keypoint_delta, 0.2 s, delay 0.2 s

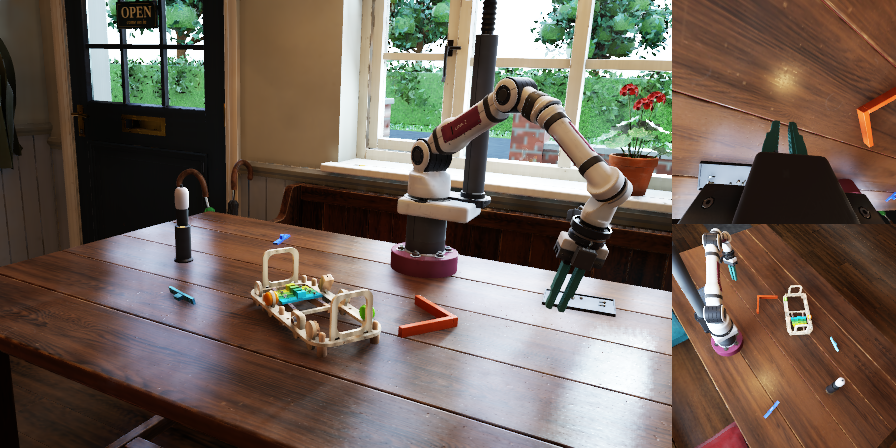R 433 406 1046, -19 96 19, -97 -21 13, 12. Camera 471, 1 24 97, 100 -3 0

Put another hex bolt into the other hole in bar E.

R571508537500496515499500495
